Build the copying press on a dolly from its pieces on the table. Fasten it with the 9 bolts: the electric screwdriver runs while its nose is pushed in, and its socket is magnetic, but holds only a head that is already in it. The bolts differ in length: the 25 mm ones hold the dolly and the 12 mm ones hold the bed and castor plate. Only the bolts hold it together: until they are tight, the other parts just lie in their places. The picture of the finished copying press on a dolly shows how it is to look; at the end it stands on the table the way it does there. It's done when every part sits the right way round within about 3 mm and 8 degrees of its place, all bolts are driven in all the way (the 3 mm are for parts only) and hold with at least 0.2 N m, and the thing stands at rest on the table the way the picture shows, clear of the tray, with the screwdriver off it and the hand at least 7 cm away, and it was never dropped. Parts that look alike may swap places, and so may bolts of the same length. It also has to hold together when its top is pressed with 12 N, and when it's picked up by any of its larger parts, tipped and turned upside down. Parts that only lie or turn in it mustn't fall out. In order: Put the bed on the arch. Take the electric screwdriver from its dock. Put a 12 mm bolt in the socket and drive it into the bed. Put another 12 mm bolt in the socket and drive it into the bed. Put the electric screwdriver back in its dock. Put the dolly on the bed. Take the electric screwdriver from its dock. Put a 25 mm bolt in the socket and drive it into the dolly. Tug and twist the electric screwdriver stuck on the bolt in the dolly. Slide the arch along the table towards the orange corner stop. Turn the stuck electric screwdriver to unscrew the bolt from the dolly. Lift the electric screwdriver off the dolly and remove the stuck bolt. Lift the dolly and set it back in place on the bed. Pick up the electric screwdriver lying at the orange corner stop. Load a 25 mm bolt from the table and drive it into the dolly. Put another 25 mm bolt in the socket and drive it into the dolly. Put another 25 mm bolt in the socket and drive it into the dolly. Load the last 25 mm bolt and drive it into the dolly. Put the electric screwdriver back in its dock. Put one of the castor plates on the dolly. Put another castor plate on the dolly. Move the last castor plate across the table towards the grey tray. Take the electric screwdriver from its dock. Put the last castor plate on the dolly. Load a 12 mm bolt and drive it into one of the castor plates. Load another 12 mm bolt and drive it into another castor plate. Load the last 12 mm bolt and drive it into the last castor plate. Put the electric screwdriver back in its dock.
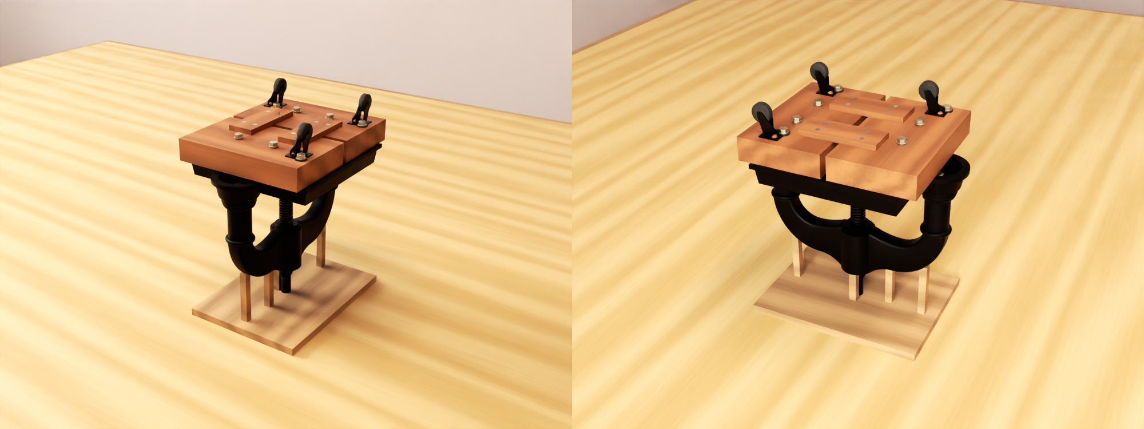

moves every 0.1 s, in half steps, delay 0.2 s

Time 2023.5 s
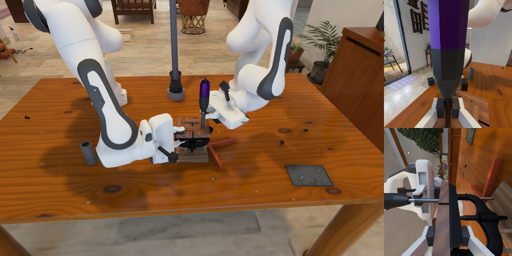C539 R495629406591500541500600500034e405533441 L512611411413496450450498587010e576505486

hold
L500502500
hold
hold
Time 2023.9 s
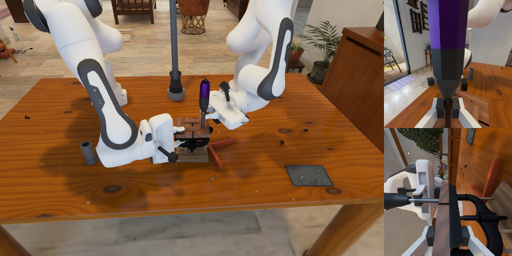C539 R495629406591500541500600500034e405533441 L512611411414496450450498586010e576505485

hold
hold
hold
hold
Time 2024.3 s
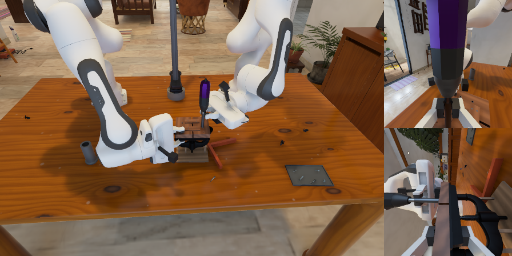C539 R495629406591500541500600500034e405533441 L512611411414496449449499586010e576505485

hold
hold
hold
hold
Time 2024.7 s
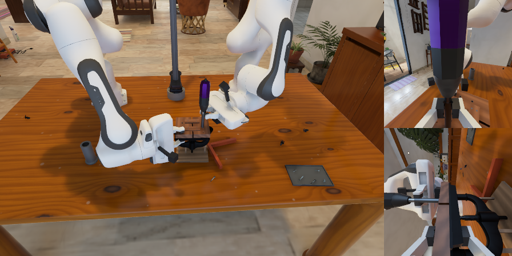C539 R495629406591500541500600500034e405533441 L512611411414496449449498586010e576505485

hold
hold
hold
hold
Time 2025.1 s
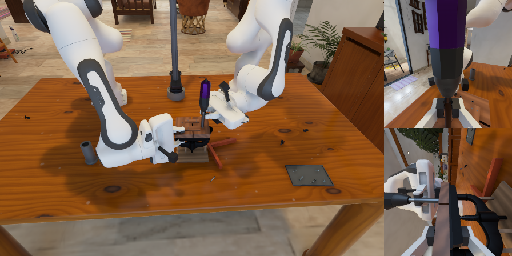C539 R495629406591500541500600500034e405533441 L512611411414496449449498586010e576505485

hold
hold
hold
hold
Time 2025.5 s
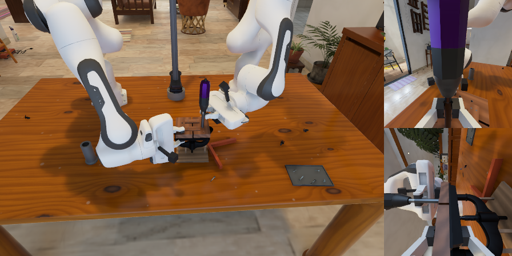C539 R495629406591500540500600500034e405533441 L512611411413496451451498587010e576505485

hold
hold
hold
hold
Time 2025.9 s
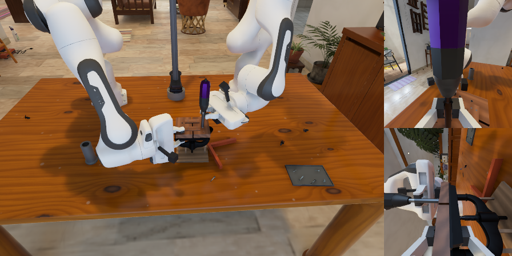C539 R495629406591500540500600500034e405533441 L512611411413496451451498587010e576505485

hold
hold
hold
hold
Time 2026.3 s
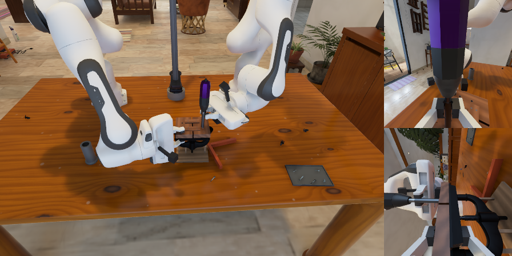C539 R495629406591500541500600500034e405533441 L512611411414496449450498586010e576505485

hold
hold
hold
hold
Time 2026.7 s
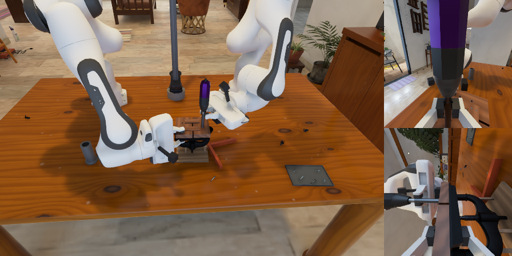C539 R495629406591500541500600500034e405533441 L512611411413496450450498587010e576505485

hold
hold
hold
hold
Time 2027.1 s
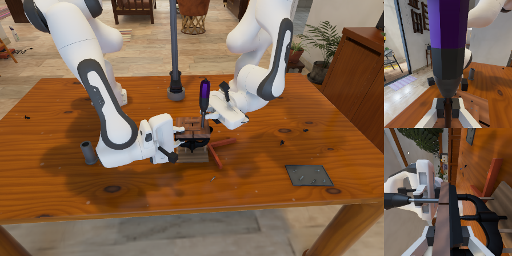C539 R495629406591500541500600500034e405533441 L512611411413496450450498587010e576505485

L499500501497496497500
L500502500497492500500
L500502500499490499500
L500502500499486499500
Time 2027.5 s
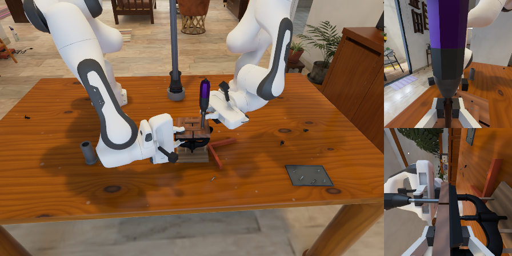C539 R495629406591500541500600500034e405533441 L512611411414496449449499586010e576505485

L499502499499484499500
L500502500497486497500
L500502500497486497500
L500502500499492499500
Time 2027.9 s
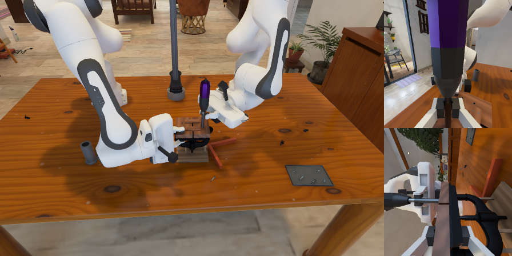C539 R495629406591500541500600500034e405533441 L512611410419496441441498581010e575505486

hold
hold
L500500500
hold
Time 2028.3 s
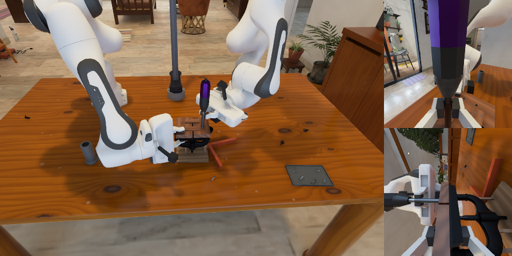C539 R495629406591500541500600500034e405533441 L512611411422495437437498578010e574504487

hold
hold
hold
hold
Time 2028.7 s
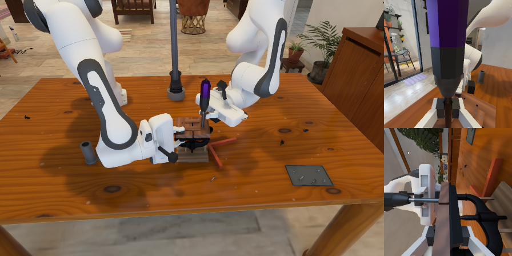C539 R495629406591500541500600500034e405533441 L512611411423495436436498577010e573504487

hold
hold
hold
hold
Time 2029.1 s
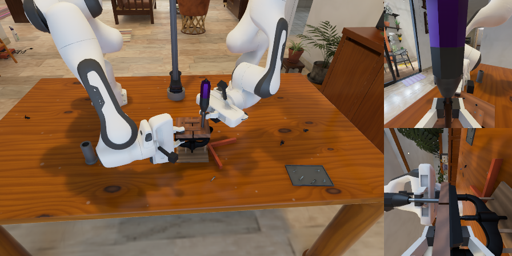C539 R495629406591500541500600500034e405533441 L512611411422496437437498578010e574504487

hold
hold
hold
hold
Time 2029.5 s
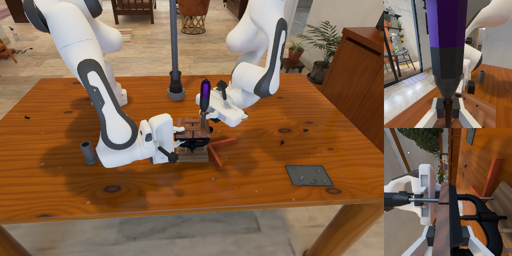C539 R495629406591500541500600500034e405533441 L512611411423495436436498577010e573504487

hold
hold
hold
hold
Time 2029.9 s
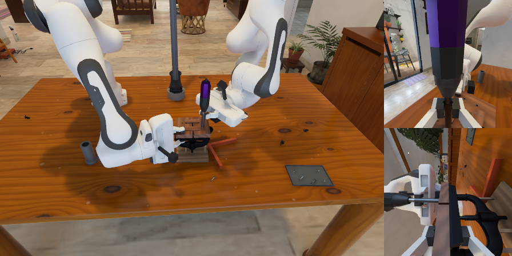C539 R495629406591500541500600500034e405533441 L512611411423495436436498577010e574504487

hold
hold
hold
hold
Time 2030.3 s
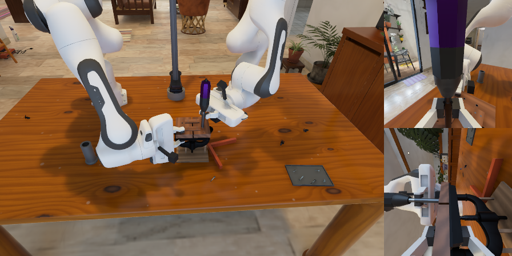C539 R495629406591500541500600500034e405533441 L512611411422496437437498578010e573504487

hold
hold
hold
hold
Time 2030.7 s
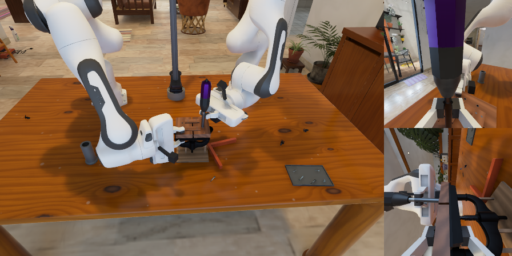C539 R495629406591500541500600500034e405533441 L512611411423495436436498577010e573504487

hold
hold
L499500501500500497515
L500502500499500499513
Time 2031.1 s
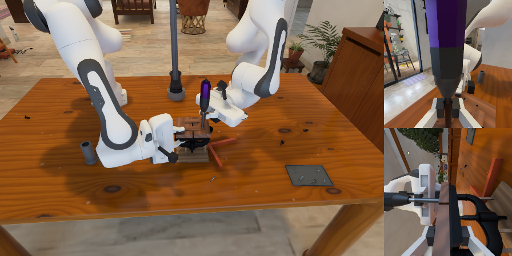C539 R495629406591500541500600500034e405533441 L512611411423496437437498577010e573504487

L500500500497500497500
hold
hold
hold
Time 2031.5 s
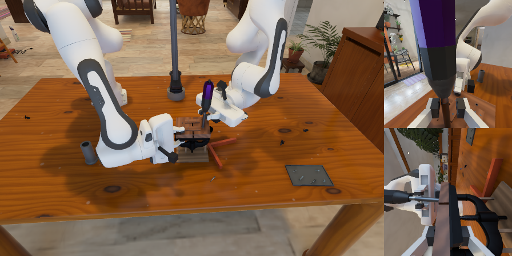C539 R495629406591500541500600500033e405533441 L512611411422496437437499578023e573504487

hold
hold
hold
hold
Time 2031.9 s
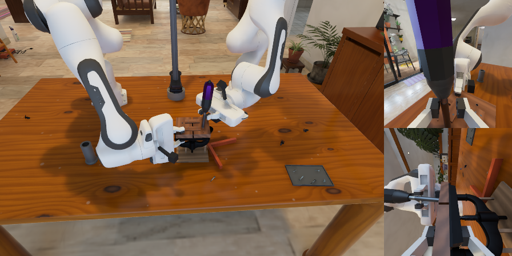C539 R495629406591500541500600500033e405533441 L512611411422496437437499578023e573504488

hold
hold
hold
hold
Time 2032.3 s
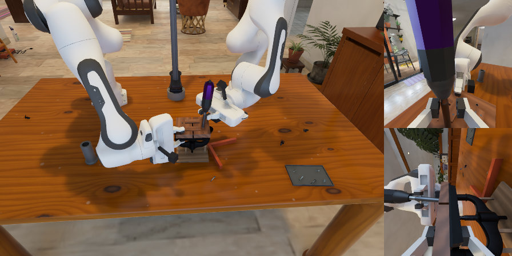C539 R495629406591500541500600500033e405533441 L512611411422496437437499578023e573504488

hold
hold
hold
hold
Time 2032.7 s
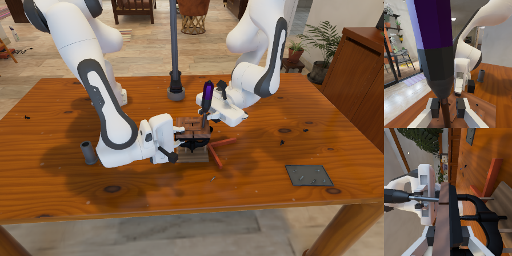C539 R495629406591500541500600500033e405533441 L512611411422496437437499578023e573504488

hold
hold
hold
hold
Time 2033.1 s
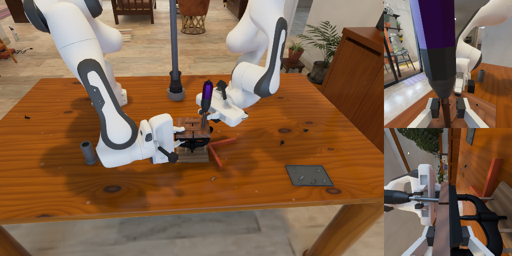C539 R495629406591500541500600500033e405533441 L512611411422496437437499578023e573504488

hold
hold
hold
hold
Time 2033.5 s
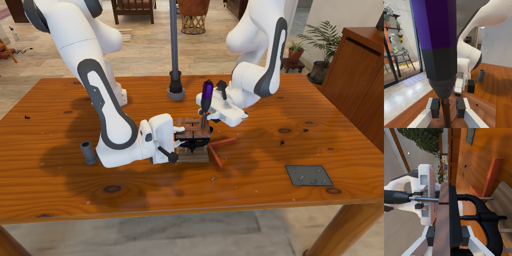C539 R495629406591500541500600500033e405533441 L512611411422496437437499578023e573504488

hold
hold
hold
hold
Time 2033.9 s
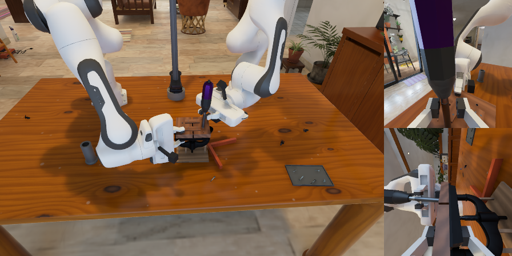C539 R495629406591500541500600500033e405533441 L512611411422496437437499578023e573504488

hold
hold
hold
hold
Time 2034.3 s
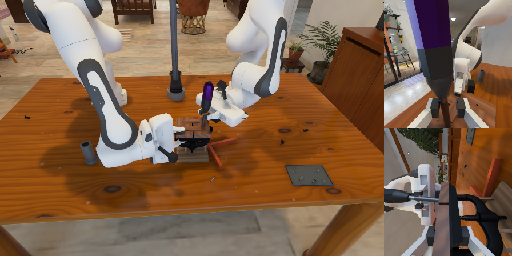C539 R495629406591500541500600500033e405533441 L512611411422496437437499578023e573504488

hold
hold
hold
hold
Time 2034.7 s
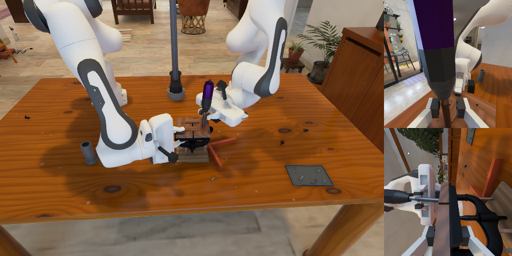C539 R495629406591500541500600500033e405533441 L512611411422496437437499578023e573504488

hold
hold
hold
hold
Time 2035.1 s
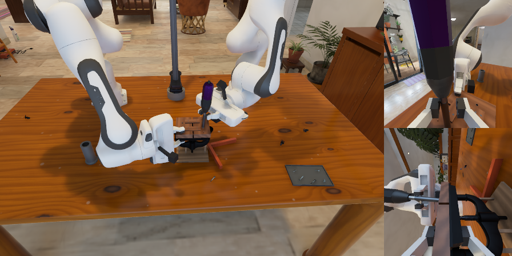C539 R495629406591500541500600500033e405533441 L512611411422496437437499578023e573504488

hold
hold
hold
hold
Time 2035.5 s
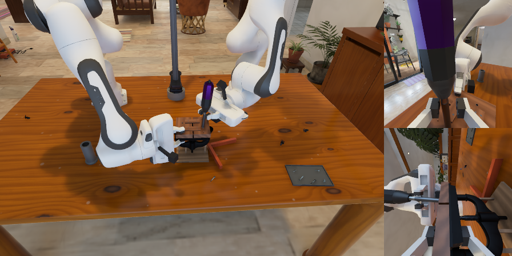C539 R495629406591500541500600500033e405533441 L512611411422496437437499578023e573504488

hold
hold
hold
hold
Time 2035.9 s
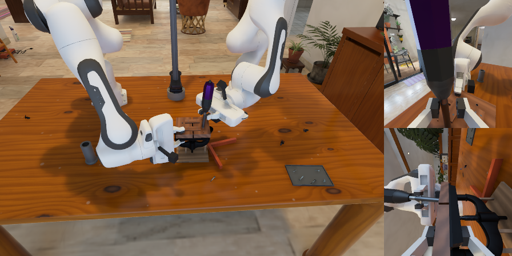C539 R495629406591500541500600500033e405533441 L512611411422496437437499578023e573504488

hold
hold
hold
hold
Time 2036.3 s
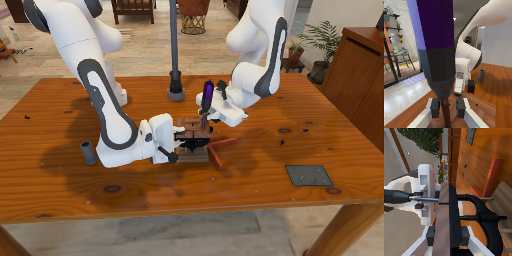C539 R495629406591500541500600500033e405533441 L512611411422496437437499578023e573504488

hold
hold
hold
hold
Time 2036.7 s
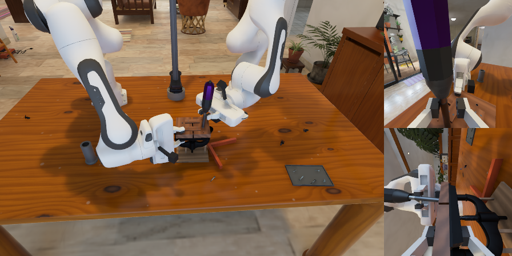C539 R495629406591500541500600500033e405533441 L512611411422496437437499578023e573504488

hold
hold
hold
hold
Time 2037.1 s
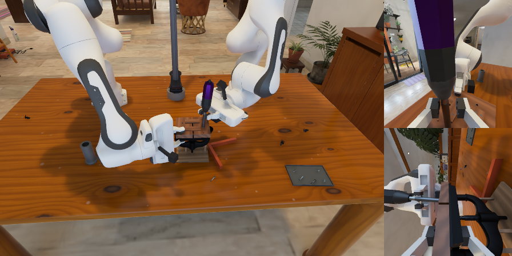C539 R495629406591500541500600500033e405533441 L512611411422496437437499578023e573504488

hold
hold
hold
hold
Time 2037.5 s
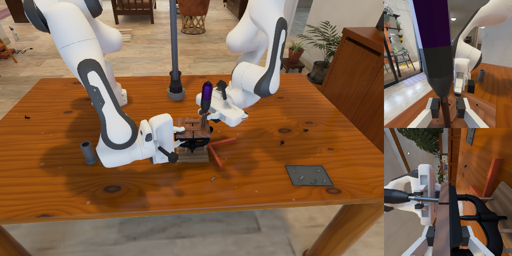C539 R495629406591500541500600500033e405533441 L512611411422496437437499578023e573504488

hold
hold
hold
hold
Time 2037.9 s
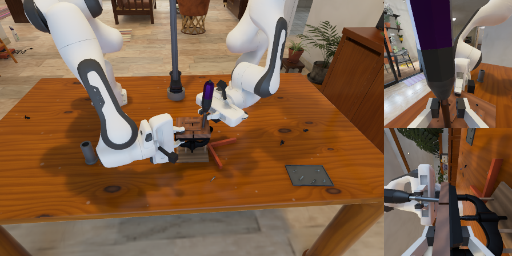C539 R495629406591500541500600500033e405533441 L512611411422496437437499578023e573504488

hold
hold
hold
hold
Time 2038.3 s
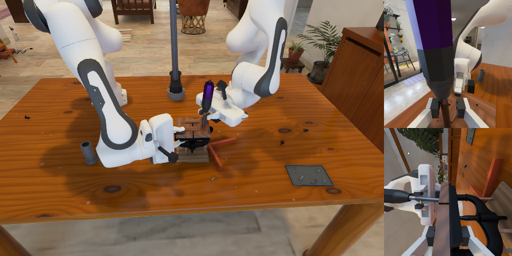C539 R495629406591500541500600500033e405533441 L512611411422496437437499578024e573504488

hold
hold
hold
hold
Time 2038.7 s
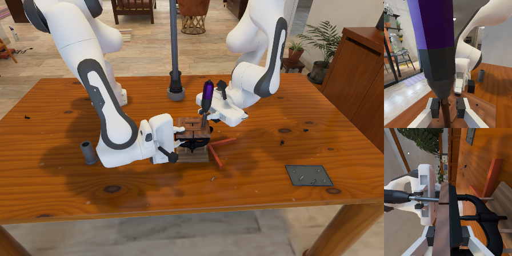C539 R495629406591500541500600500033e405533441 L512611411422496437437499578024e573504488

hold
hold
hold
hold
